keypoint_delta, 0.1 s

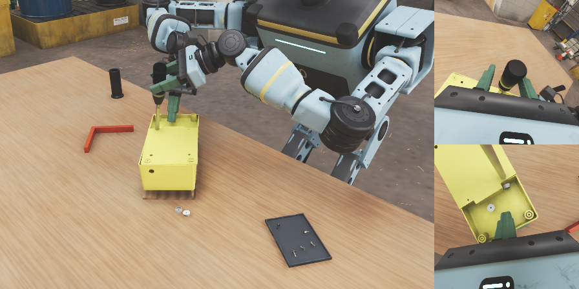R -128 547 1081, -14 88 -46, -96 -1 28, 0. L -149 393 971, -91 41 2, -9 -24 97, 48. Base. Camera 656, 0 51 86, 100 0 0

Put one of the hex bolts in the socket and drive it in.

R498517498502503506502504506 L492498505499505484505503494 B500500500
